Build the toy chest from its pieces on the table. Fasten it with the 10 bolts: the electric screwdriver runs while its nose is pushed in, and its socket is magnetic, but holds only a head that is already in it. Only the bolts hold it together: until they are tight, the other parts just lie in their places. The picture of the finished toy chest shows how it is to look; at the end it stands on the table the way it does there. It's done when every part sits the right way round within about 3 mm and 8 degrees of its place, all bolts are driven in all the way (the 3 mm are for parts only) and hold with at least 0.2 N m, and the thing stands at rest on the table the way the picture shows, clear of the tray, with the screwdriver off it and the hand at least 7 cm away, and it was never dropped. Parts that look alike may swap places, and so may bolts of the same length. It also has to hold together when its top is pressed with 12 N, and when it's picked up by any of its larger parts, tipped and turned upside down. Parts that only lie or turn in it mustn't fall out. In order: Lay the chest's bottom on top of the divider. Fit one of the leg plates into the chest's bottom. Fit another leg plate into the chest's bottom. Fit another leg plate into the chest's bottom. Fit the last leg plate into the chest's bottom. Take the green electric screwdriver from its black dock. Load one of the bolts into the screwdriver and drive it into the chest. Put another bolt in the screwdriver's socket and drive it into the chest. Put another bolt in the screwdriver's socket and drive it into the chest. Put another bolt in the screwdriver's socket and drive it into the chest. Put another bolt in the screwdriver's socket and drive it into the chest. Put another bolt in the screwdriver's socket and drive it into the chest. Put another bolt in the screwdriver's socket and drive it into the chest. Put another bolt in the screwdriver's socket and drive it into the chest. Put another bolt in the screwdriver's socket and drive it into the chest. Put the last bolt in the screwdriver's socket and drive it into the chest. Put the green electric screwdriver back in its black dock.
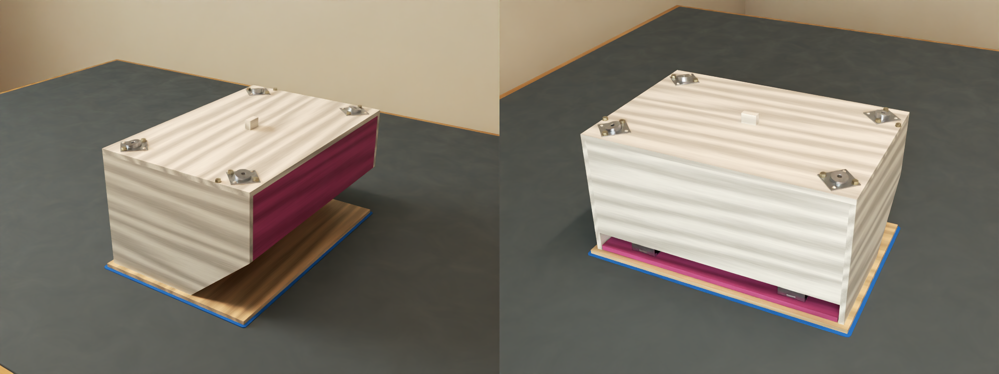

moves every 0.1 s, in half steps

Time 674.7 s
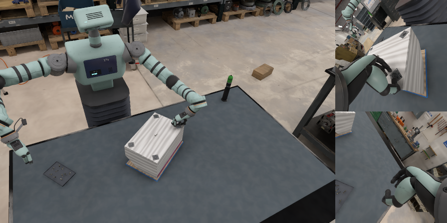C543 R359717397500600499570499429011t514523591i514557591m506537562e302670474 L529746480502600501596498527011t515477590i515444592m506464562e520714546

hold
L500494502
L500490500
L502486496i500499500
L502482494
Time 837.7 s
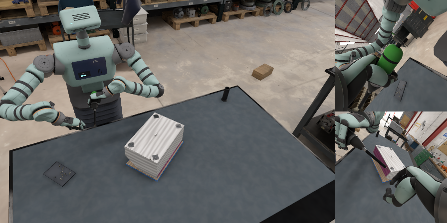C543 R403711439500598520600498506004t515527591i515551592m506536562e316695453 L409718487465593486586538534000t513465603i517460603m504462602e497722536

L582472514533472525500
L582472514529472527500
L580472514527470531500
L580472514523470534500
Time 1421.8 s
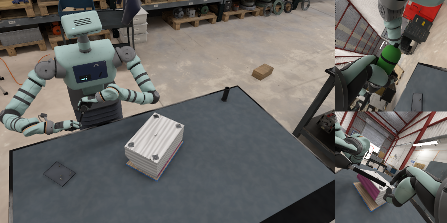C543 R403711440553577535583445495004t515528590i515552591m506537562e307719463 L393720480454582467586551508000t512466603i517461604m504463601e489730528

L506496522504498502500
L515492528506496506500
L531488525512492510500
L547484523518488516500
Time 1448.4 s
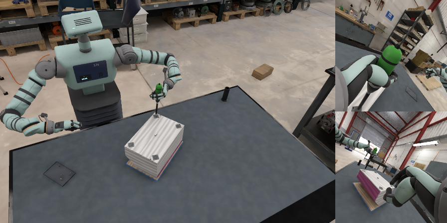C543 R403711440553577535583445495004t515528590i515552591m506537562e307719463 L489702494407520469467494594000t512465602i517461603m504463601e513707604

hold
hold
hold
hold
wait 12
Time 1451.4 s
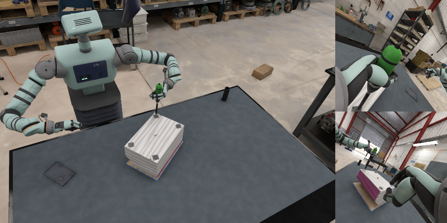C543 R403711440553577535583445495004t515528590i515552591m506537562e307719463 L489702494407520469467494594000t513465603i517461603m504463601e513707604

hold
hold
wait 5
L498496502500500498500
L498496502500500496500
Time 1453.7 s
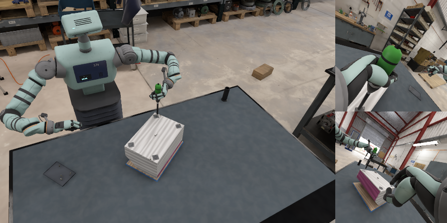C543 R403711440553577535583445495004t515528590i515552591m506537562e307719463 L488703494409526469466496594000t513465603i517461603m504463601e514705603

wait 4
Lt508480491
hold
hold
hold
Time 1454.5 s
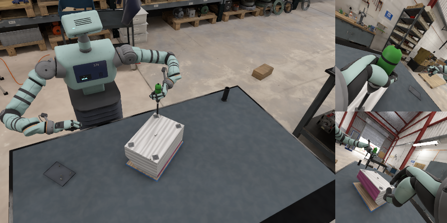C543 R403711440553577535583445495004t515528590i515552591m506537562e307719463 L488703494409526469466496594000t512465603i517461603m504463601e514705603

hold
hold
hold
hold
hold
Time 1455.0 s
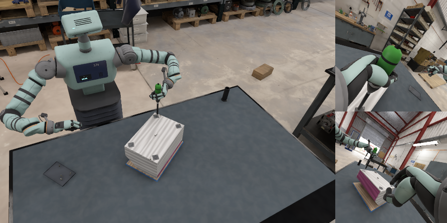C543 R403711440553577535583445495004t515528590i515552591m506537562e307719463 L488703494409526469466496594000t512465603i517461603m504463601e514705603

hold
hold
hold
hold
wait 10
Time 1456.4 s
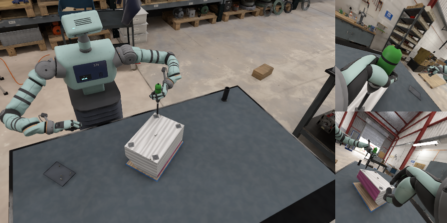C543 R403711440553577535583445495004t515528590i515552591m506537562e307719463 L488703494409526469466496594000t512465603i517461603m504463601e514705603

hold
hold
hold
hold
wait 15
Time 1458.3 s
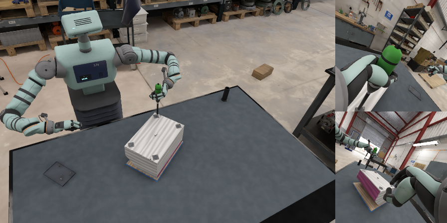C543 R403711440553577535583445495004t515528590i515552591m506537562e307719463 L488703494409526469466496594000t512465603i517461603m504463601e514705603

hold
hold
hold
hold
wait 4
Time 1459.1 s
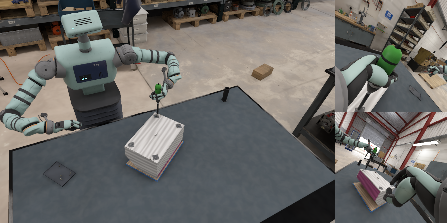C543 R403711440553577535583445495004t515528590i515552591m506537562e307719463 L488703494409526469466496594000t512465603i517461603m504463601e514705603

hold
hold
hold
hold
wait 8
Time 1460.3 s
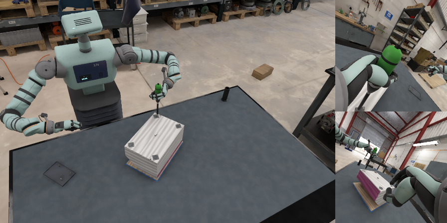C543 R403711440553577535583445495004t515528590i515552591m506537562e307719463 L488703494409526469466496594000t512465603i517461603m504463601e514705603

hold
hold
L500498500
L504500498
L506502496
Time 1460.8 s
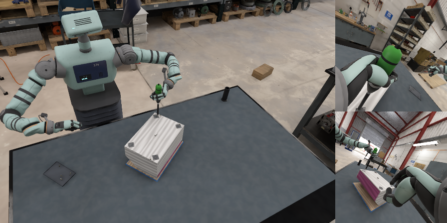C543 R403711440553577535583445495004t515528590i515552591m506537562e307719463 L489703494409526469466496594000t512465603i517461603m504463601e514706603

L504504498
L502502500
L500500502
L498498502
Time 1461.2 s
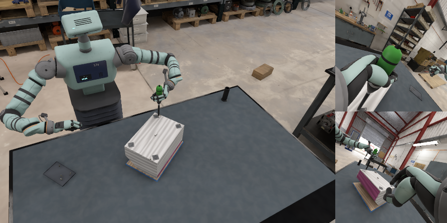C543 R403711440553577535583445495004t515528590i515552591m506537562e307719463 L490705493409526469467496594000t512465603i517461603m504463601e514707602

hold
hold
hold
hold
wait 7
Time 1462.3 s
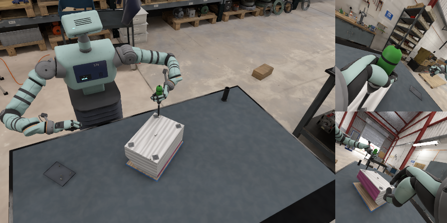C543 R403711440553577535583445495004t515528590i515552591m506537562e307719463 L490705493409526469466496594000t512465603i517461603m504463601e514707602

hold
hold
hold
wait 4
L498498502
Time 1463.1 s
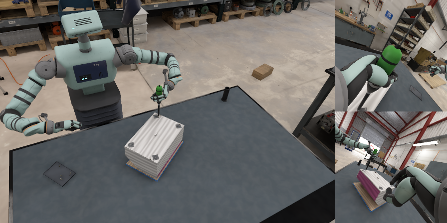C543 R403711440553577535583445495004t515528590i515552591m506537562e307719463 L490705493409526469467496594000t512465603i517461603m504463601e514707602

hold
L496500502
L496500500
hold
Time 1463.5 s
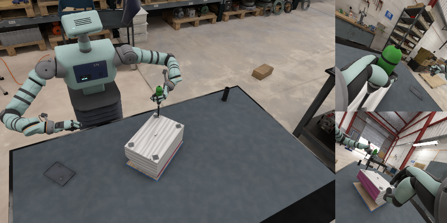C543 R403711440553577535583445495004t515528590i515552591m506537562e307719463 L490705493409526469467496594000t512465603i517461603m504463601e514707602

L498498502
hold
L498500502
hold
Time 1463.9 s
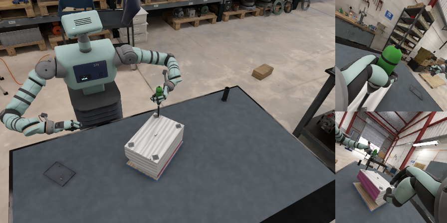C543 R403711440553577535583445495004t515528590i515552591m506537562e307719463 L490706493409526469467496594000t512465603i517461603m504463601e514708602

L498498502
L498498502
hold
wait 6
L498498502
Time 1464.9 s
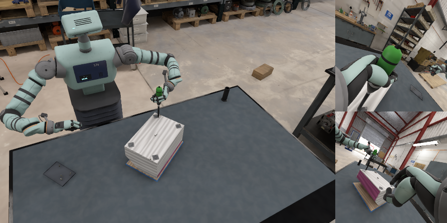C543 R403711440553577535583445495004t515528590i515552591m506537562e307719463 L490707493409526469466496594000t512465603i517461603m504463601e514708602

hold
L498498502
L498498502
L498498502
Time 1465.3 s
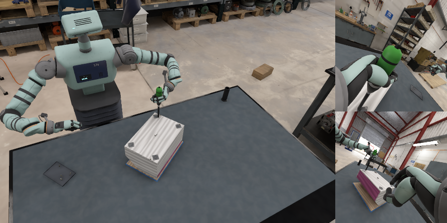C543 R403711440553577535583445495004t515528590i515552591m506537562e307719463 L490707493409526469466496594000t512465603i517461603m504463601e514708602

L498498502
L498498504
L498500504
hold
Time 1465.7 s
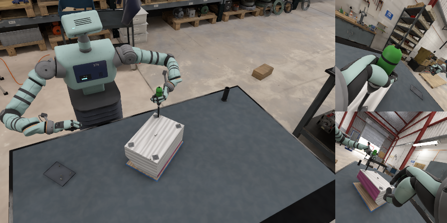C543 R403711440553577535583445495004t515528590i515552591m506537562e307719463 L490707493409527469466496594000t513465603i517461603m504463601e513709602

L498502500
hold
L498502500
L498502502
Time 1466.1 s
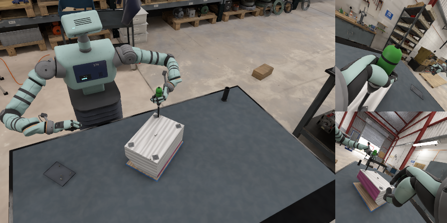C543 R403711440553577535583445495004t515528590i515552591m506537562e307719463 L490708493409527469466496594000t513465603i517461603m504463601e514709602

hold
hold
hold
L500502502
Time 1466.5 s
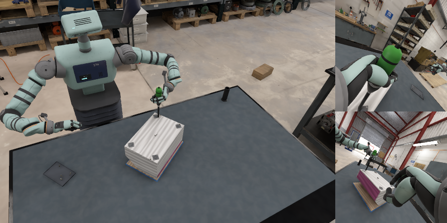C543 R403711440553577535583445495004t515528590i515552591m506537562e307719463 L490708493409527469466496594000t513465603i517461603m504463601e514709602

hold
L498502502
hold
hold
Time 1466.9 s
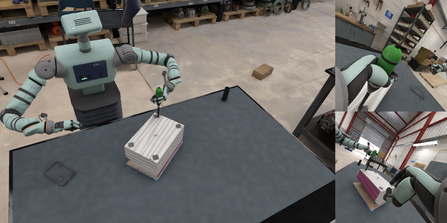C543 R403711440553577535583445495004t515528590i515552591m506537562e307719463 L490708493409527469466496594000t513465603i517461603m504463601e513709602

hold
hold
hold
hold
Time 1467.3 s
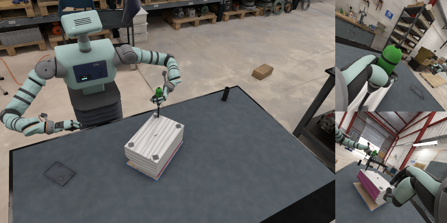C543 R403711440553577535583445495004t515528590i515552591m506537562e307719463 L490708493409527469466496594000t513465603i517461603m504463601e513709602

hold
hold
L498502502
hold
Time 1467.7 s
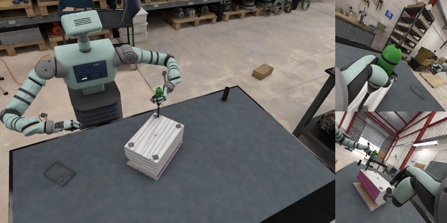C543 R403711440553577535583445495004t515528590i515552591m506537562e307719463 L490709493409527469466496594000t513465603i517461603m504463601e513709602

hold
hold
L500502502
hold
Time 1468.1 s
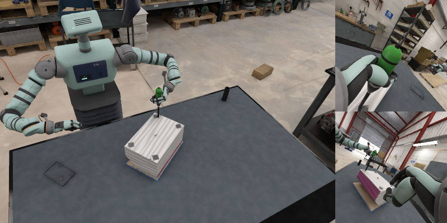C543 R403711440553577535583445495004t515528590i515552591m506537562e307719463 L490709493409527469466496594000t513465603i517461603m504463601e513709602

hold
hold
hold
hold
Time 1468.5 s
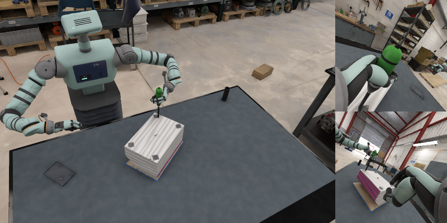C543 R403711440553577535583445495004t515528590i515552591m506537562e307719463 L490709493409527469466496594000t513465603i517461603m504463601e513709602

L498502500
hold
L500502502
hold
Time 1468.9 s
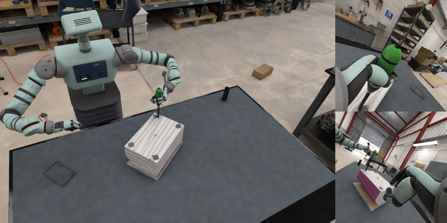C543 R403711440553577535583445495004t515528590i515552591m506537562e307719463 L490709493409527469466496594000t513465603i517461603m504463601e513709602

L498502502
hold
L498502502
hold
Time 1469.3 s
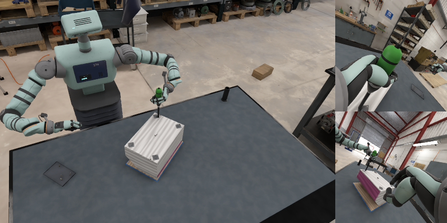C543 R403711440553577535583445495004t515528590i515552591m506537562e307719463 L490709493409527469466496594000t513465603i518461603m504463601e513709602

hold
L498504500
hold
hold
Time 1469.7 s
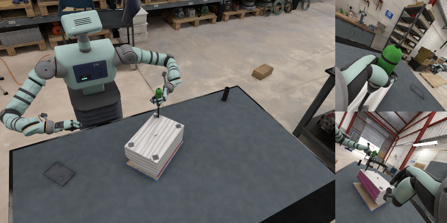C543 R403711440553577535583445495004t515528590i515552591m506537562e307719463 L489710493409527469466496594000t513465603i518461603m504463601e513710602

hold
hold
L500504504
hold
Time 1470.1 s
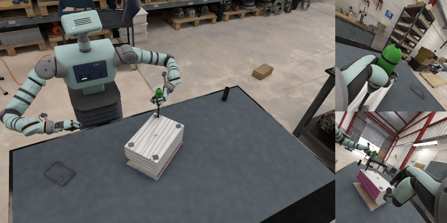C543 R403711440553577535583445495004t515528590i515552591m506537562e307719463 L490710493409527469466496594000t513465603i518461603m504463601e513710602

L500502502
hold
hold
hold
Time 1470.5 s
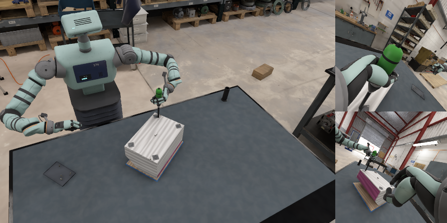C543 R403711440553577535583445495004t515528590i515552591m506537562e307719463 L490710493409527468466496594000t513466603i518460604m504463601e513710602

hold
hold
Lt507480491
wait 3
L498500500
L496498500
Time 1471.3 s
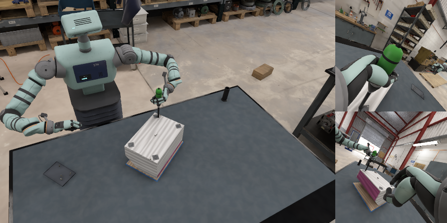C543 R403711440553577535583445495004t515528590i515552591m506537562e307719463 L490710493409527469466496594000t513466603i518460604m504463601e513710602

L498494502
L498492502
L498490502
L498486502t507480491
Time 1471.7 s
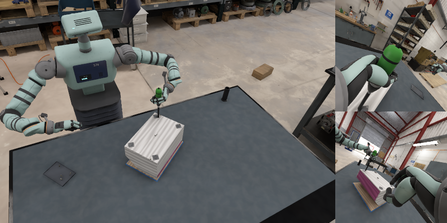C543 R403711440553577535583445495004t515528590i515552591m506537562e307719463 L490709493409527469466496594000t513466603i518461604m504463601e513709602

L496476504
L496468504
L496454502
L498444502
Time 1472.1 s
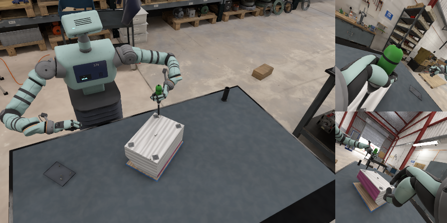C543 R403711440553577535583445495004t515528590i515552591m506537562e307719463 L490704493409526469466496594000t513465603i518461604m504463601e515705602

L498450502
L498466500
L498480502
hold
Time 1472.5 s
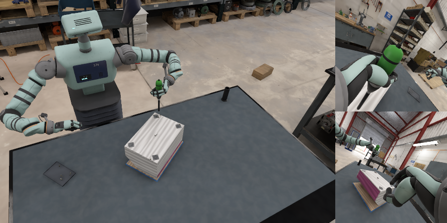C543 R403711440553577535583445495004t515528590i515552591m506537562e307719463 L490695493409526469466496594000t513465603i518461604m504463601e516701602

L498496502
hold
hold
hold
hold
hold
hold
hold
hold
hold
hold
hold
hold
hold
hold
Lt507480491
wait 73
R494504498500500502500
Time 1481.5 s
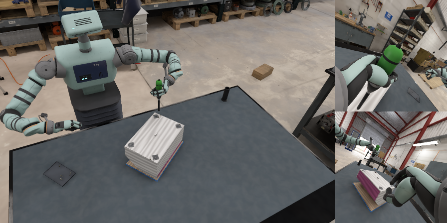C543 R403711440553577535584445495004t515528590i515552591m506537562e307719463 L490695493409526469467496594000t513465603i518461604m504463601e516701601

R490512494498502504500
R484528488496504510500
R476544481496504514500i500499500
R467560473494506518500t500502499i500498499
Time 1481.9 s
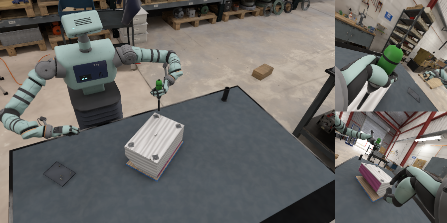C543 R399719436547582532588452494004t515528590i515551591m506537562e305719464 L490695493409526469467496594000t513465603i518461604m504463601e516701601

R461574467493508524500t501504498i501496498m500500498
R459580465493508526500t501507497i501494497m500500497
R457582465493510528500t501505498i501496498
R459584465493510526500t500504499i500497499m500500497
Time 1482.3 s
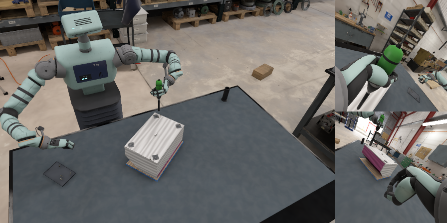C543 R390738428532592525595470490000t516533587i516546589m506537559e302719466 L490695493409526469466496594000t513465603i518461604m504463601e516701601

R461588465495508524500t499496503i499503503m499500502
R465590469494506522500t499496503m500499503
R469592475494506518500m500499503
R474592481496506514500m500500502
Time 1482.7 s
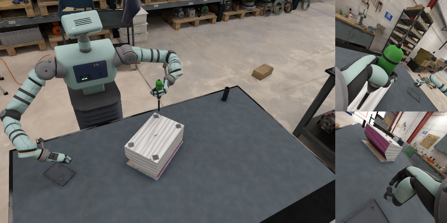C543 R382760421519596521598484486000t515530590i515549592m506536561e304722467 L490695493409526469466496594000t513465603i518461604m504463601e516701601

R478590482496504512500
R484580484496504510500
R488568488496502508500
R490546492498502506500
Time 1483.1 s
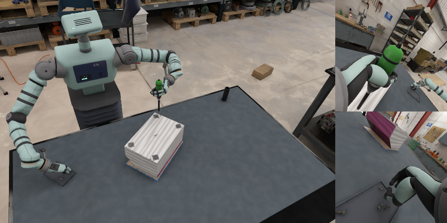C543 R379777417513597520598490485000t515530590i515549592m505536562e308728469 L490695493409526469466496594000t513465603i518461604m504463601e516701601

R494526496
R496512500
hold
hold
hold
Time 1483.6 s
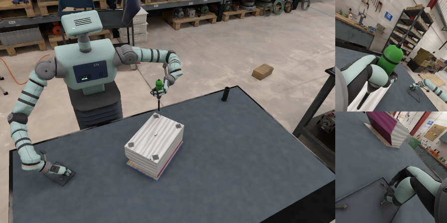C543 R378780417512597519598491484000t515530590i515549592m505536562e309729469 L490695493409526469467496594000t513465603i518461604m504463601e516701601

hold
hold
hold
hold
Lt506480492
hold
hold
Lt507480491
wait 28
R500500502
R502504506498496500500
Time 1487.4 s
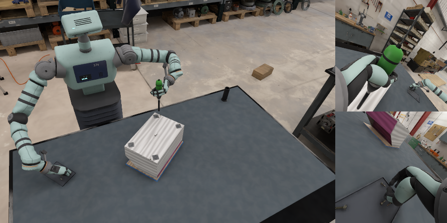C543 R379780417512597519598491484000t515530590i515549592m505536562e309730469 L490695493409526469467496594000t512465603i518461603m504463601e516701601

R506508510498494500500
R510514514500492500500
R510518514500490500500
R506516508
